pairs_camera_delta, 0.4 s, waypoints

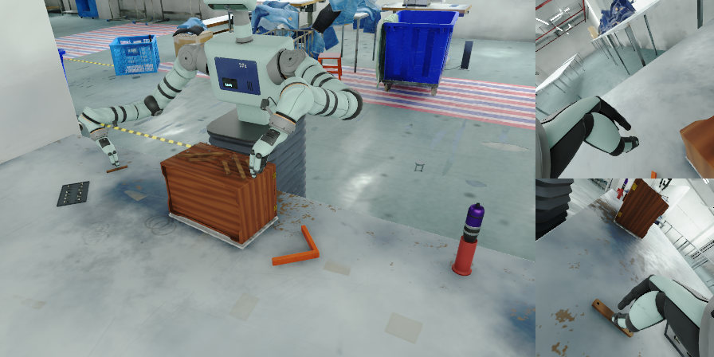R -601 -56 1626, 14 81 57, 52 43 -74, 2, tips 13 28 105, 14 50 105, 5 37 62. L -25 -17 1003, -17 78 60, 51 -45 73, 6, tips 12 -26 104, 13 -53 106, 5 -37 62. Base. Camera 750, -4 -87 -49

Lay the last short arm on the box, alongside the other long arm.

R: position x=+1 y=+9 z=+2 rotation rx=+5.1 ry=-2.6 rz=+2.2 grip=+1 thumb thumb_x=+0 thumb_y=+0 thumb_z=+0 index index_x=+0 index_y=+0 index_z=+0 middle middle_x=+0 middle_y=+0 middle_z=+0 | L: position x=+0 y=+0 z=+0 grip=+1 thumb thumb_x=+0 thumb_y=-1 thumb_z=+0 index index_x=+0 index_y=+1 index_z=+0 middle middle_x=+0 middle_y=+0 middle_z=+0 | base forward=+0 left=+0 turn_left=+0.0
